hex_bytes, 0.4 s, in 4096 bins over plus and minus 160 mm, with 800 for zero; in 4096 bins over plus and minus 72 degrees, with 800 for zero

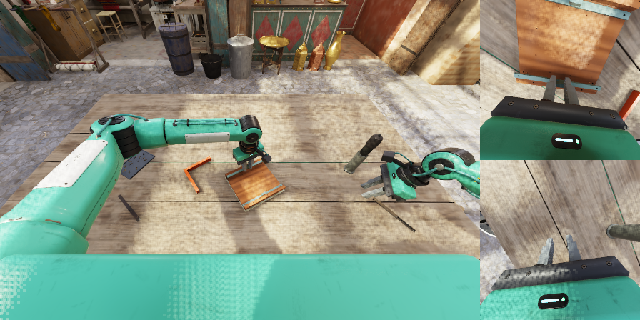R 436 521 271, -31 94 14, 29 -5 96, 27. L 30 574 408, 0 100 -1, -87 0 -49, 17. Base. Head 0 52. Camera 628, 0 79 61, 100 0 0

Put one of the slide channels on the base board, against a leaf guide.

3047B779B7E56B0AA1C1A800800800800800800FFF800800800800800
